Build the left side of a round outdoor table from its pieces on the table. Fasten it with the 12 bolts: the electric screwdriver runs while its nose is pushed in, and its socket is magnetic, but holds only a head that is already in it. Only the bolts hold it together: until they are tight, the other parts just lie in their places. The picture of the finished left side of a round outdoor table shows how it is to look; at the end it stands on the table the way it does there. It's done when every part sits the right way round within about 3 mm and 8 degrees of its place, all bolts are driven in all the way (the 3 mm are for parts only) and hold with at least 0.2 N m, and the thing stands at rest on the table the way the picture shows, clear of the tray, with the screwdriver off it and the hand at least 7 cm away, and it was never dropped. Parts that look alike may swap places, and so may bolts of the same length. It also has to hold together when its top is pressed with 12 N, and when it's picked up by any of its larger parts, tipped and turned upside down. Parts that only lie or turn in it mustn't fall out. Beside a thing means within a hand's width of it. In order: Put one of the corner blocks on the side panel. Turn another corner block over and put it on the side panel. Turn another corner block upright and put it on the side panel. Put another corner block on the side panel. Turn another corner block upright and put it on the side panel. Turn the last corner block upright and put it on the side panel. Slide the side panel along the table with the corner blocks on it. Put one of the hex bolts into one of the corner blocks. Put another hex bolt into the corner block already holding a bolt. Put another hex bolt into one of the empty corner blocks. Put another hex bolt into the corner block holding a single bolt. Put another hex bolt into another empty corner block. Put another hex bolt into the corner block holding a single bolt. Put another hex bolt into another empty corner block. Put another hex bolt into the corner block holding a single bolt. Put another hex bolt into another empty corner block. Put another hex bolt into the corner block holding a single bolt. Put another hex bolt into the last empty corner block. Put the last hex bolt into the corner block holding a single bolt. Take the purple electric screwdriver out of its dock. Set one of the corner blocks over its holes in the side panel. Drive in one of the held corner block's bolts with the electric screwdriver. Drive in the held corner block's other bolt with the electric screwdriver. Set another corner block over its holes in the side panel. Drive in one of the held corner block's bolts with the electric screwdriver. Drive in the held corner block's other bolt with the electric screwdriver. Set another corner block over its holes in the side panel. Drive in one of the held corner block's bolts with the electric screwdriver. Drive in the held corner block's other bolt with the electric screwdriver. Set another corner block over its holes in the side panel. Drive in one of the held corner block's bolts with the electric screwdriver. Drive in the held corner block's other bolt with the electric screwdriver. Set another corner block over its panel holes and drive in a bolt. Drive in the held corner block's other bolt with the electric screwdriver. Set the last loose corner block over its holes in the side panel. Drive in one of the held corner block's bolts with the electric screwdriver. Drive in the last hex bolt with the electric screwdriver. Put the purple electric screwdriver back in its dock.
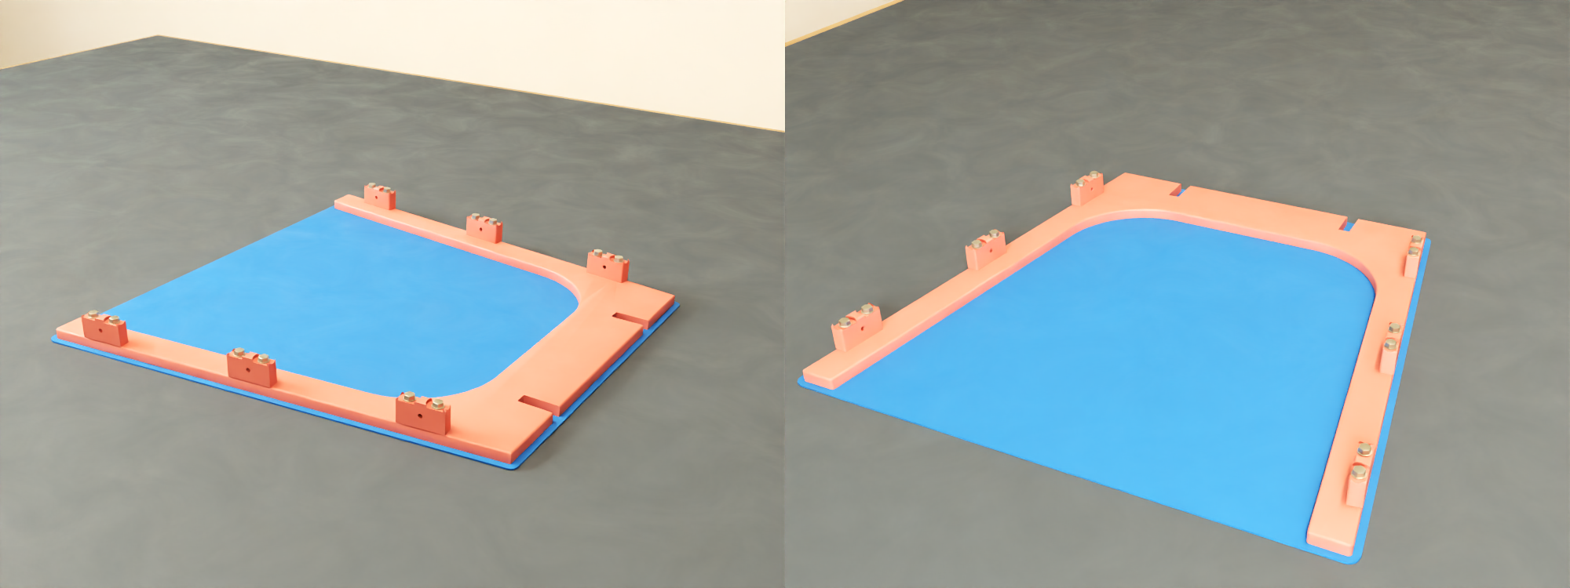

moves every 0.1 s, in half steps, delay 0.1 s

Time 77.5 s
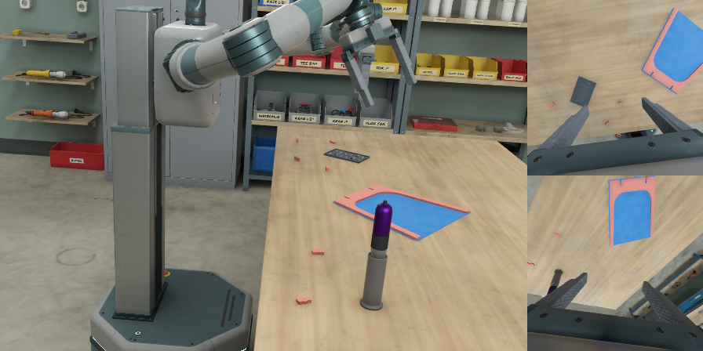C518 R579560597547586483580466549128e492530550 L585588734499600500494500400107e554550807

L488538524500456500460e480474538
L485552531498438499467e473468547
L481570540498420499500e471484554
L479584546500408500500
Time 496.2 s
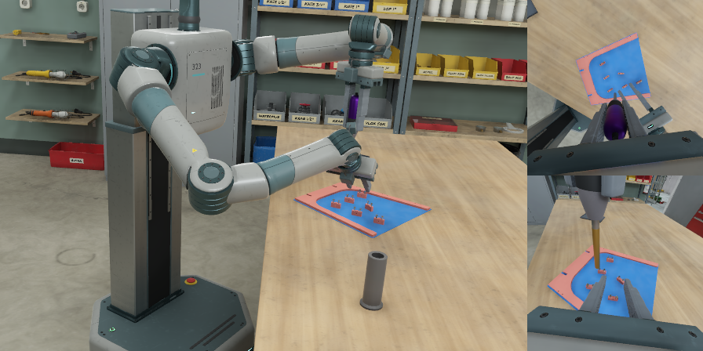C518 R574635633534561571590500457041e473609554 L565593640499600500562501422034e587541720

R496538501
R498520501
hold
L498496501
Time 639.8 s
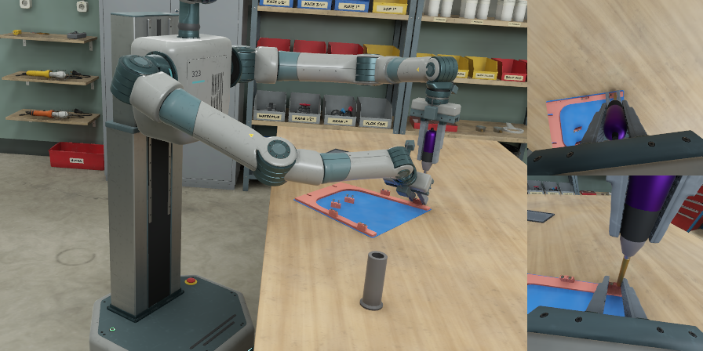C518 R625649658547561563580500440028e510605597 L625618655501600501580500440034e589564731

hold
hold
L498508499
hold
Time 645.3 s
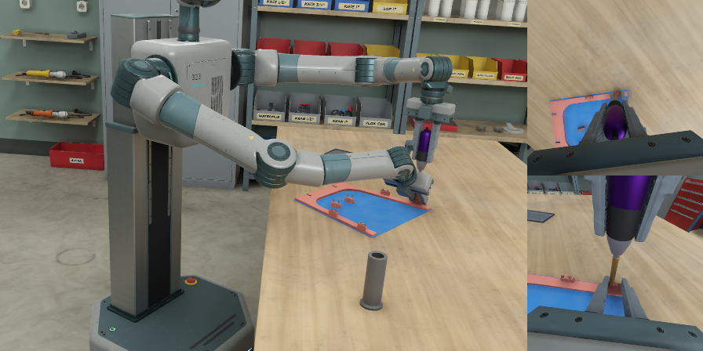C518 R625649658547562563580500440028e510607596 L622619657500600501580500440034e589565734

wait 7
L498504499
L498498499
L498486499
L498474499
L498456499
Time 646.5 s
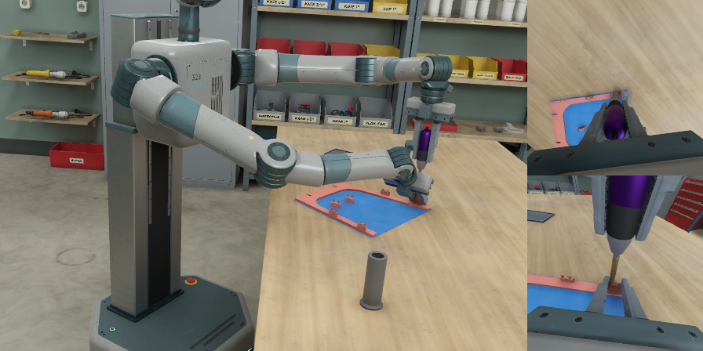C518 R625649658547561563580500440028e510607596 L622618657500600501580500440034e589565734

L498432501
L496414501e497444489
R498500501 L496410501e493432488
L498418499e492430490
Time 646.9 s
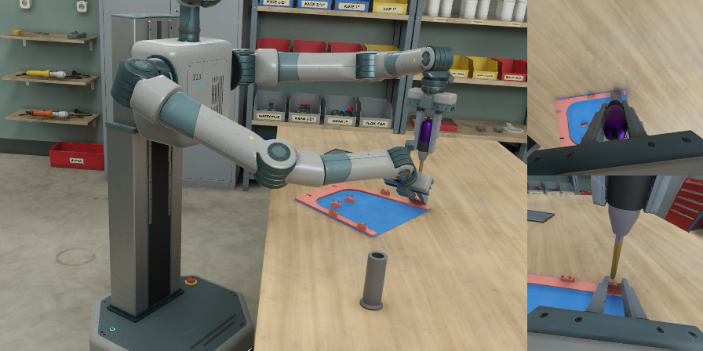C518 R625649658547562563580500440028e510607596 L622609658501600501580500440034e589560734

L496436499e492442490
L498458499
R498500501500502500515
R498500501500502500511
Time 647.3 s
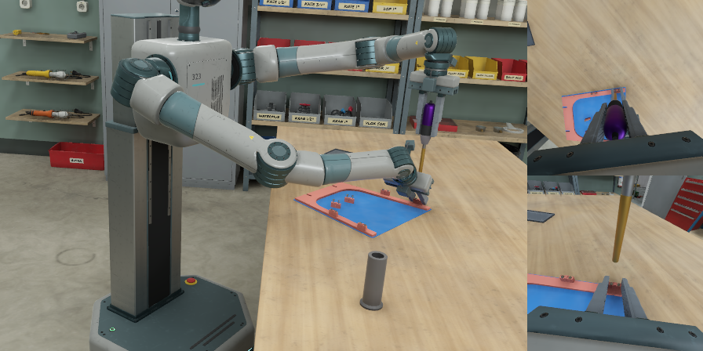C518 R625649658547562563580500440028e510606596 L622598657501600501580500440034e588550733

hold
hold
hold
R496496499
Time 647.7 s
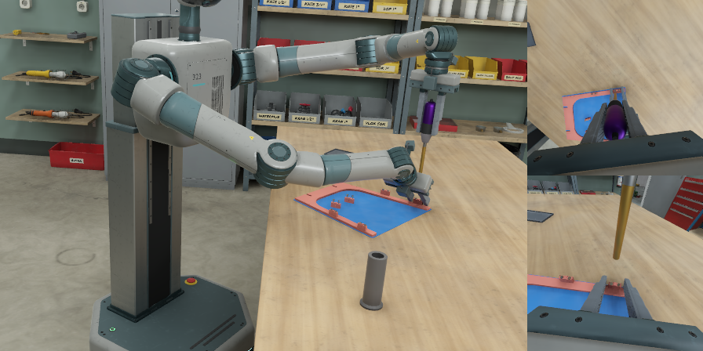C518 R625650658548562563580500439039e510607596 L622598658501600501580500440034e588549733

hold
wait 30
R494490498 L490494506
R491482495 L482492512
R482468489 L469490523
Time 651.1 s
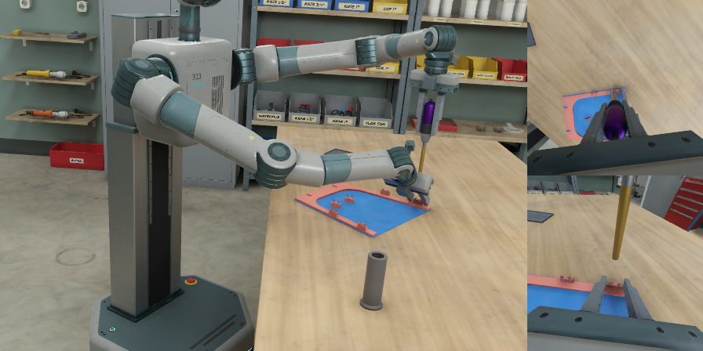C518 R625649658548562563580500439039e510606596 L622598658501600501580500440034e588549733

R473456485500498500505 L456488532
R454450479500496500500 L444486541
R434450476500494500496 L433482548e490486560
R409460478500492500500 L428482553e486472567
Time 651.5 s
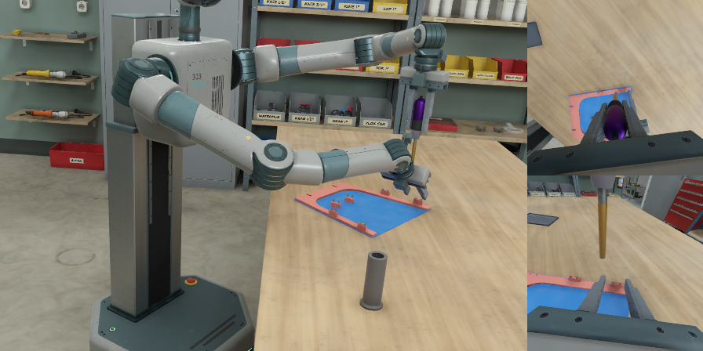C518 R620643655547562563580500440044e508605590 L615596663501600500580499440034e587549740

R387470480500490500500 L425482555
R370478482500488500500 L425484555
R362484484502488501500 L428486553
R358486483502486501500 L438488548
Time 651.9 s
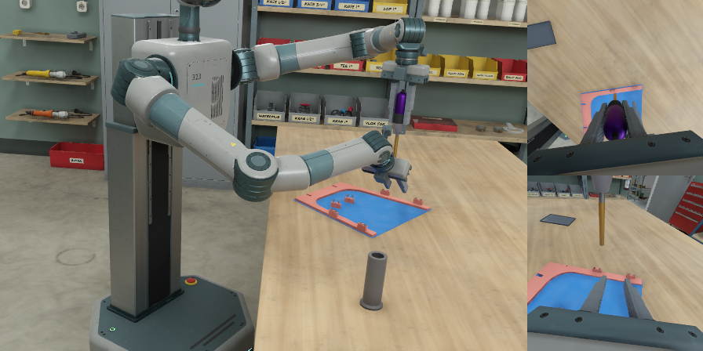C518 R603638651544562565583499444040e498607574 L603594672502600500580499440034e585546752

R355486484502486501500 L448488540
R357488485501486502500 L464490528
R359492485501486502500 L477492517500498500500
R373500487501488502500
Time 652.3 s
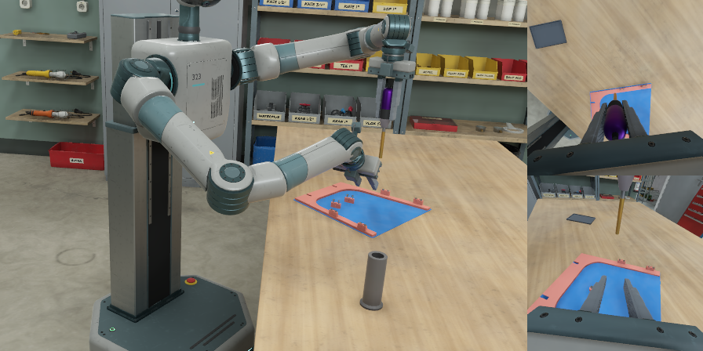C518 R580636648540562568586499450040e484610559 L596593678501600501580500440034e583546759

R392510488502490501500
R419522493500492500500
R445532496500494500500
R469532498
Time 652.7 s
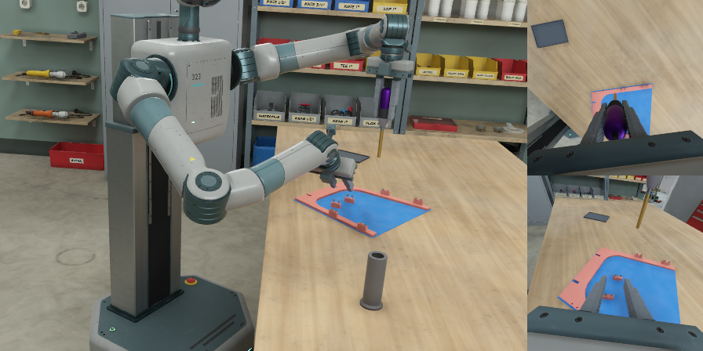C518 R563638646537562569589499454040e471613551 L595593679501600501580499440034e583546761

R484530498
R494518498
R496510499
R498502499500498500500
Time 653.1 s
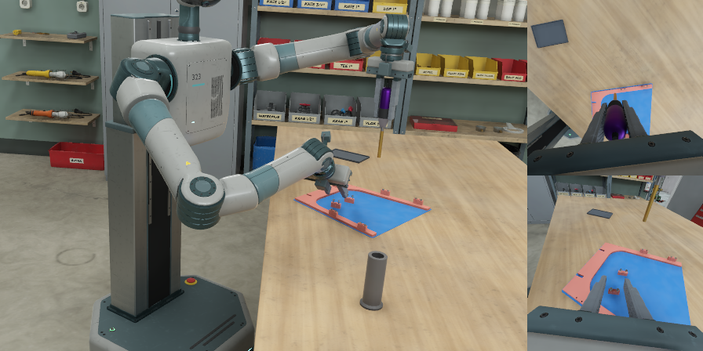C518 R561643646536562570589499455040e468616550 L595593679501600501580500440034e583546761

R498500501
hold
hold
hold
hold
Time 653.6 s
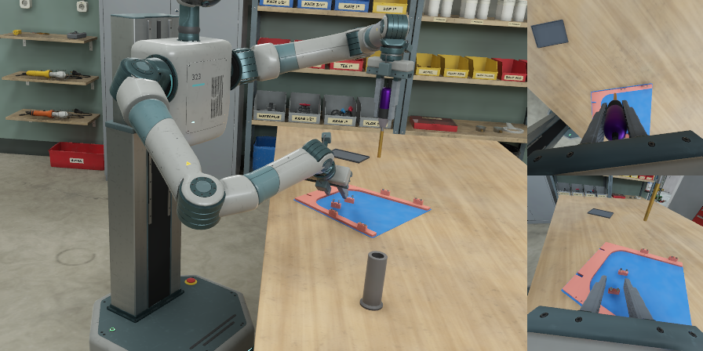C518 R561643646535562570590500456040e468616551 L595593679501600501580499440034e583546761

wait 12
R496500499
R499506498
R499514498502500501497
R499522498502500501507
R498524499
R498526499
